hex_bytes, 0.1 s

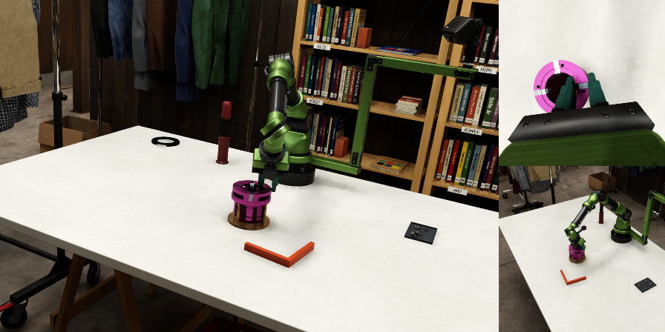R 100 519 1379, 2 87 50, 100 0 -4, 25. Camera 633, 3 32 95, 100 -9 0

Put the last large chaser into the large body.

7F58008038017F57FC949
